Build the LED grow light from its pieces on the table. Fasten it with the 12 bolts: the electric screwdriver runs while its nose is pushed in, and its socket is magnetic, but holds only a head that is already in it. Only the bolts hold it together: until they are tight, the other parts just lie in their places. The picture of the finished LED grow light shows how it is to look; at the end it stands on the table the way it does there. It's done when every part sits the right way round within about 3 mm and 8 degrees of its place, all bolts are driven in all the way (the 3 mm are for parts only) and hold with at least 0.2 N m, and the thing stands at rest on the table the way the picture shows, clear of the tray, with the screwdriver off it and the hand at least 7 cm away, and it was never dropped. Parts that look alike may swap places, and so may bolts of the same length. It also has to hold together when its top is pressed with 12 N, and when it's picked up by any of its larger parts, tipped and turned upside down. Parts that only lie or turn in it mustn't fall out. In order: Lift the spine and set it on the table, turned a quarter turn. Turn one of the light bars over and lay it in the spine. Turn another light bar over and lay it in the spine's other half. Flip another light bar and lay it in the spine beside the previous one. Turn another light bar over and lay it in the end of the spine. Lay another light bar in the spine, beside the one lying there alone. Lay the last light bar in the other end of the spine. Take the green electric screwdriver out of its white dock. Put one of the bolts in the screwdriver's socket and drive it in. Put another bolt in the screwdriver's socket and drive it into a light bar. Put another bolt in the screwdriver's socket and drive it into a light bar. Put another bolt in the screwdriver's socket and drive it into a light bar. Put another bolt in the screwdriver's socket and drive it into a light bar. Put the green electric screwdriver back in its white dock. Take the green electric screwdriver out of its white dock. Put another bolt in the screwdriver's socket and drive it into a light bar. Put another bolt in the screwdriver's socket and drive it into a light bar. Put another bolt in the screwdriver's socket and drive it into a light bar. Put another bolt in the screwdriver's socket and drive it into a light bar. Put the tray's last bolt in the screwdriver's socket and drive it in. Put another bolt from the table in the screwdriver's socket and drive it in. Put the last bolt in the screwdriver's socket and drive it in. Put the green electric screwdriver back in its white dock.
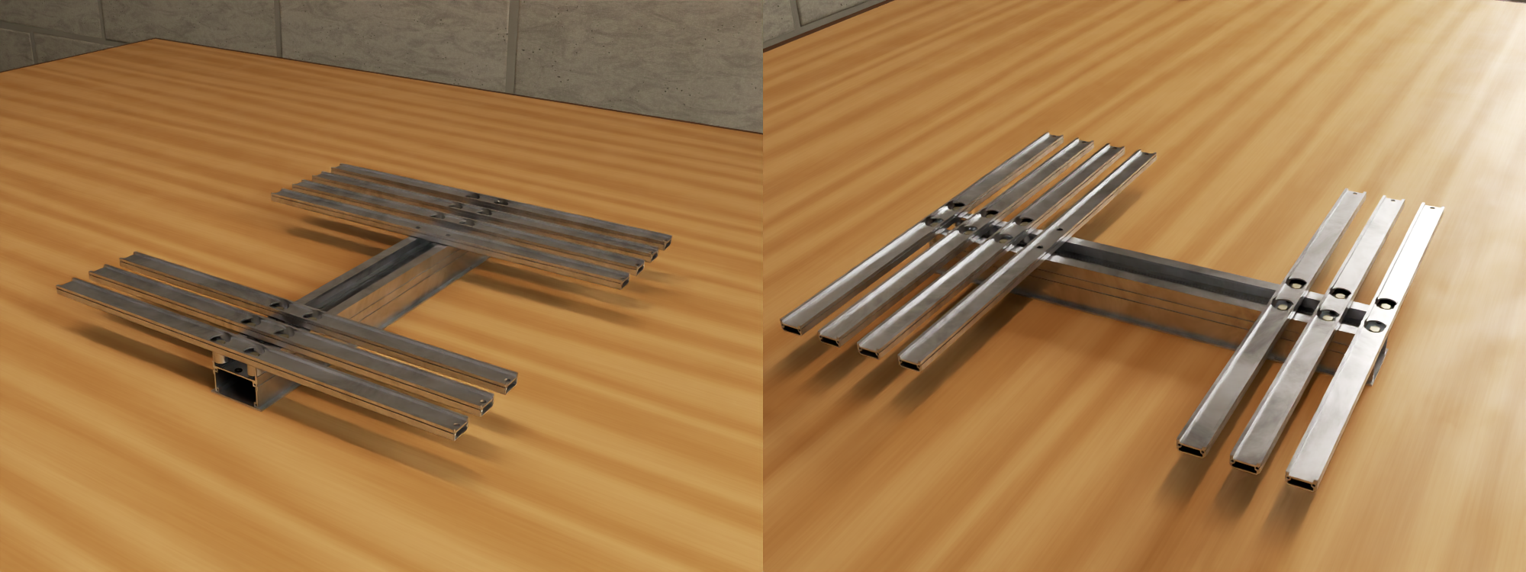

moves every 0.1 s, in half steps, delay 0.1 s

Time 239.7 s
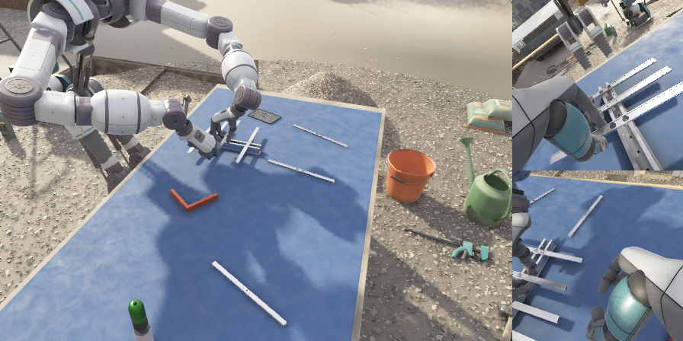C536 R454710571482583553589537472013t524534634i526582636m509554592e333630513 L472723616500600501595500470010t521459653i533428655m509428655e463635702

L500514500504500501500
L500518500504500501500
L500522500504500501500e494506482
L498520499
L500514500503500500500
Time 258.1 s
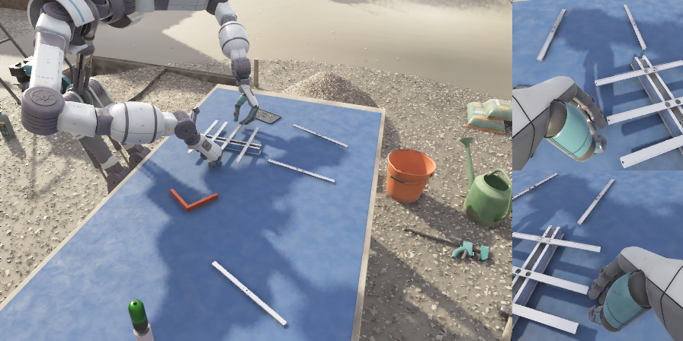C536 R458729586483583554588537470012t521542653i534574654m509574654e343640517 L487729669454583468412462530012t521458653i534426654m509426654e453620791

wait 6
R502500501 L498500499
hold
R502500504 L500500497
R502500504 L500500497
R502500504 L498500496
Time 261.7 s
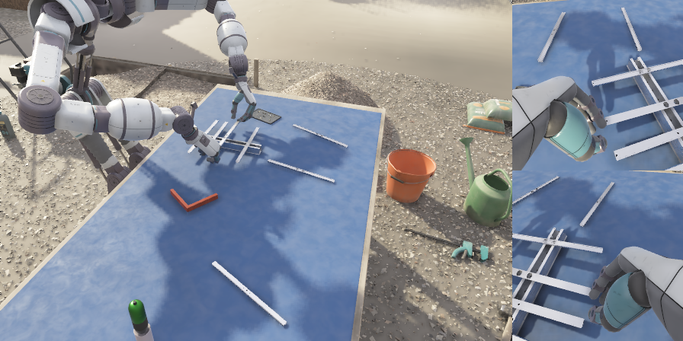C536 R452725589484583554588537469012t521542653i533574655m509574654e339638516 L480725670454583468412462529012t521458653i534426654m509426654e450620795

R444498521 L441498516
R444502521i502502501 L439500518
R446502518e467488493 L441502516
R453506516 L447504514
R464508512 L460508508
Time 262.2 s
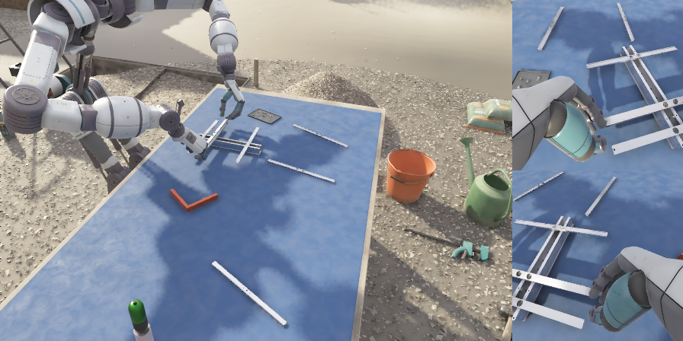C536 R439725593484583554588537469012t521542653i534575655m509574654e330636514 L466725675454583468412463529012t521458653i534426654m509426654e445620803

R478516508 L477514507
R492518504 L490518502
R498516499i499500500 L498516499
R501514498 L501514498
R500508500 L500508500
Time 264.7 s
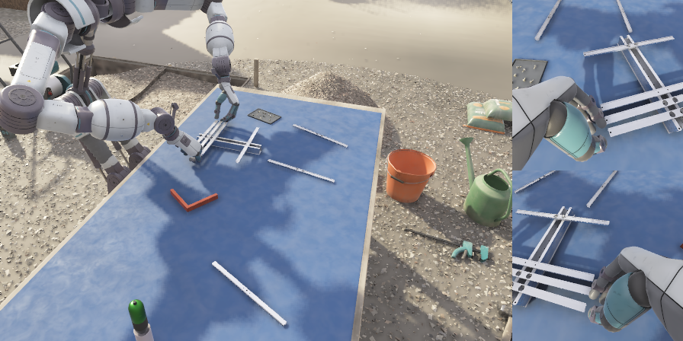C536 R436729594483583554588537470012t521542653i533573655m509574654e329637514 L463729676454583468412462530012t521458653i534426654m509426654e444623803

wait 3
Li501500500
hold
hold
Ri501501499
hold
hold
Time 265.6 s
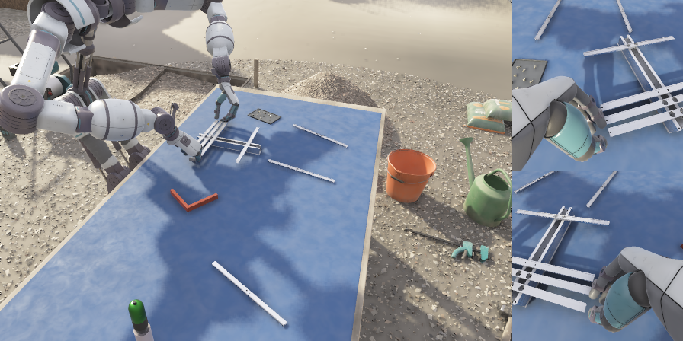C536 R436729594483583554588537470012t521542653i534574654m509574654e329637514 L463729676454583468412462530012t521458653i534426654m509426654e444623803

hold
hold
Ri500500501
hold
hold
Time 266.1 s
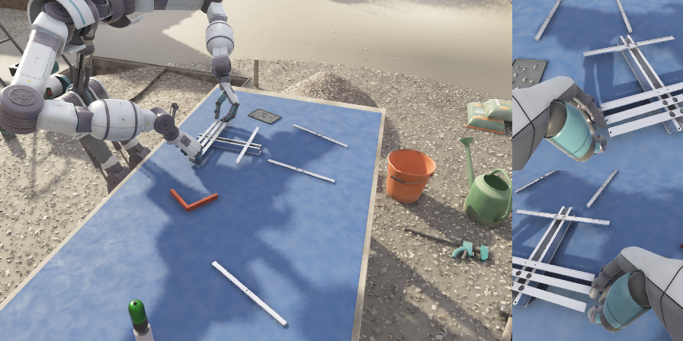C536 R436729594483583554588537470012t521542653i534575655m509574654e329637514 L463729676454583468412462530012t521458653i534426654m509426654e444623803

Ri499500500
Li500499501
hold
hold
hold
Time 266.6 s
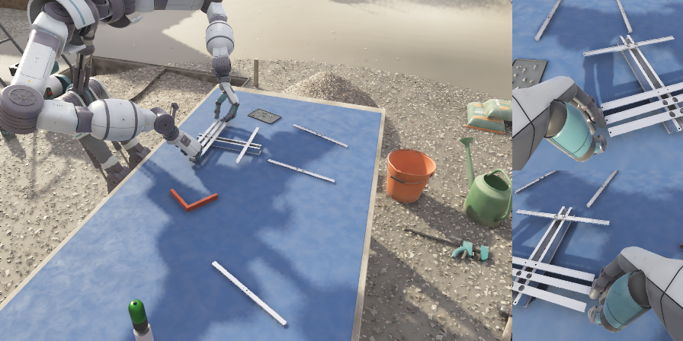C536 R436729594483583554588537470012t521542653i534574654m509574654e329637515 L463729676454583468412462530012t521458653i534426655m509426654e444623803

hold
Ri501500500
hold
Li500500499
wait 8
Ri500501501 Li500500501
hold
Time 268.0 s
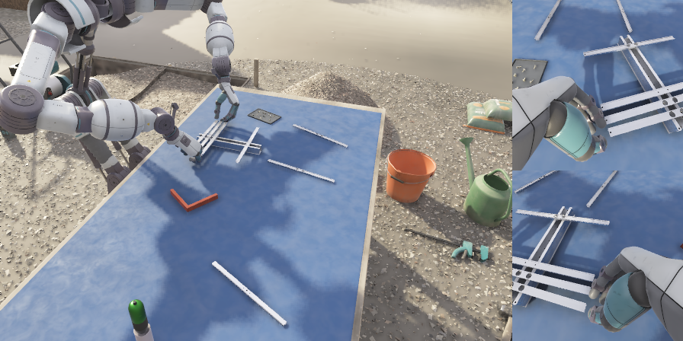C536 R436729594483583554588537470012t521542653i534574654m509574654e329637515 L463729676454583468412462530012t521458653i534426654m509426654e444623803

hold
Ri499500500 Li500499500
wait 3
R498500499i501500499
hold
R500500497 L502500501
R500500497 L502500504
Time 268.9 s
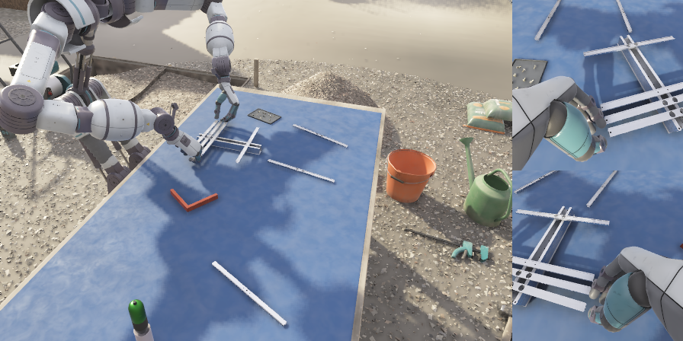C536 R436729594483583554588537470012t521542653i534574654m509574654e329637514 L463729676454583468412462530012t521458653i533426655m509426654e444623803

R499498494
R497498495 L501500506
R496496492 L502496510
R496494489 L504492514e495488509
R496478486 L504478514
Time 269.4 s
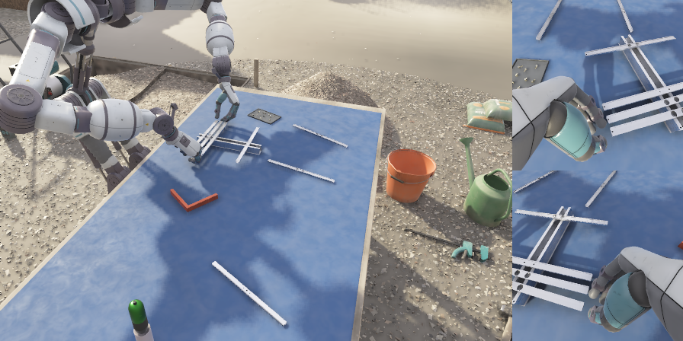C536 R436729592483583554588537470012t521542653i534574654m509574654e327636514 L464729678454583468412462530012t521458653i533426655m509426654e443622805

R494460485 L506460512
R496440486 L506442512
R496432489e485466493 L504432514e485464521
R498436490 L501436511
R499444492 L504446508
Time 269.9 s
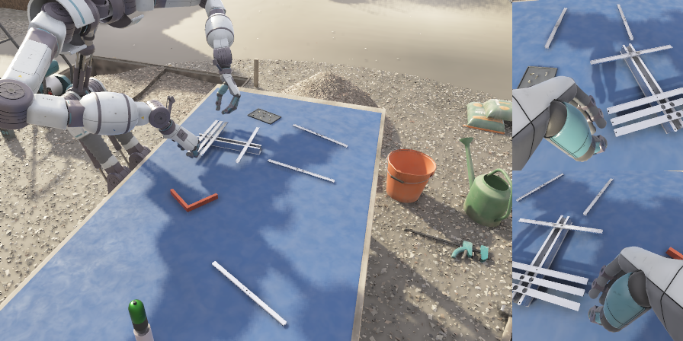C536 R435716589484583554588537470012t521542653i534574654m509574654e323629512 L465716681454583468412463530012t521458653i533425655m509426654e439614810

R499468494 L500468503
R500484497 L502484501
hold
hold
hold
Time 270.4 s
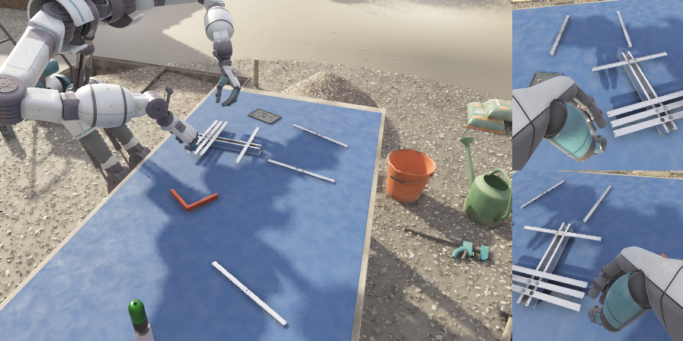C536 R434710588483583554588537470012t521542653i534574654m509574654e321628512 L465710682454583468412462530012t521458653i533425655m509426654e438613812

hold
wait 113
B501497500
B502494500
B504490500
B505487500
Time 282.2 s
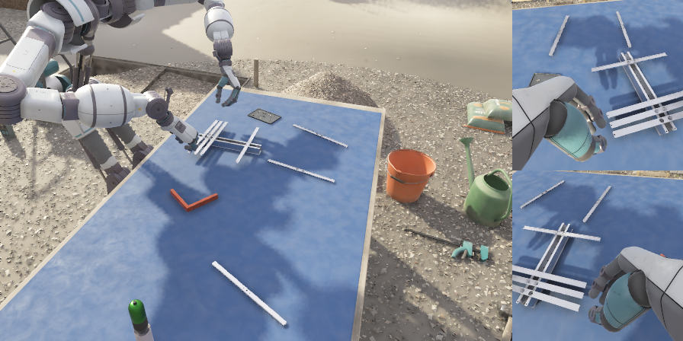C536 R434710585483583554588537470012t521542653i534574654m509574654e322628510 L465710679454583468412462530012t521458653i533425655m509426654e438613809

B506483500
B507480500
B508477500
B509474500
B509472500
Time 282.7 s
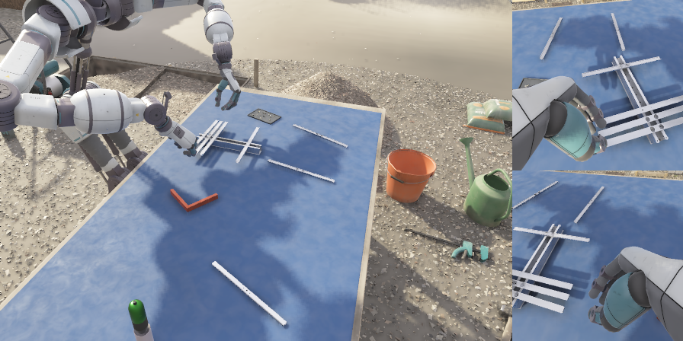C536 R435710573483583554588537470012t521542653i534574654m509574654e322628499 L465710667454583468412462530012t521458653i533425655m509426654e439613798

B510469500
B512467500
B513465501
B513463501
B513461500
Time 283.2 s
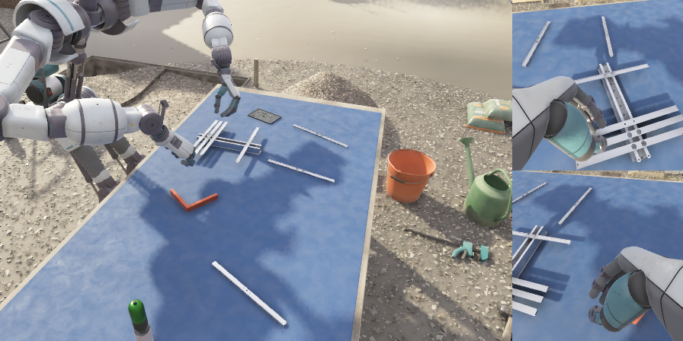C536 R435711555483583554588537470012t521542653i534574654m509574654e323628481 L466711649454583468412462530012t521458653i533425655m509426654e439613781

R500500500 B514460500
B514459500
B515458500
B515458500
B515458500
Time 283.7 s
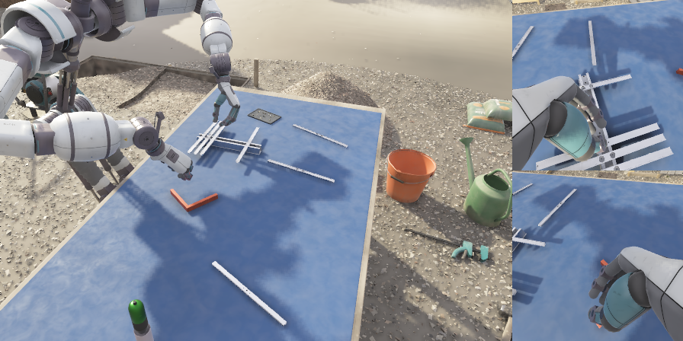C536 R436710535483583554588537470012t521542653i534574654m509574654e323628459 L466710629454583468412462530012t521458653i533425655m509426654e439613758

B514458500
B514458500
B514458500
B514459500
B514461500
